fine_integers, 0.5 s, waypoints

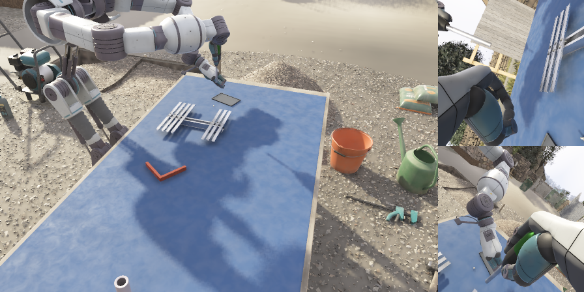R 746 61 345, -2 21 -98, -26 94 21, 21, tips 22 36 154, 33 78 155, 9 78 154. L 742 194 136, 57 29 -77, -71 64 -30, 0, tips 24 -50 133, 28 -65 135, 9 -54 84. Base. Camera 1231 -1426 968, -24 77 -59, 95 31 2
74647,6117,34490,-4178,30840,3298,2138,2168,3617,15359,3346,7754,15476,898,7836,15418,74235,19438,13593,-11084,21802,-72,0,2441,-4974,13323,2828,-6493,13517,889,-5450,8369,0,0,0

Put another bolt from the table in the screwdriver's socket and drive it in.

74556,15578,33991,-7553,30375,3307,625,2381,6319,14462,3036,6233,14969,881,6549,14834,74334,19202,15656,-6245,18056,-122,0,2512,-5244,13217,2812,-6231,13385,889,-5450,8379,3,-1,1
